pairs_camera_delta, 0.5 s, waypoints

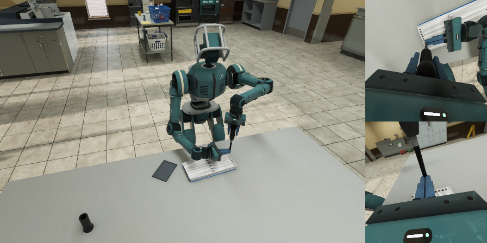R 280 182 1321, 95 -4 31, 28 55 -79, 1. L 289 65 1244, 0 82 57, -97 -13 20, 35. Base. Camera 999, 0 -82 -57

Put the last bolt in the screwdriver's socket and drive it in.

R: position x=+0 y=+0 z=+0 rotation rx=+0.0 ry=+0.1 rz=-0.1 grip=+8 | L: position x=+0 y=-1 z=+0 grip=-35 | base forward=+0 left=+0 turn_left=+0.0
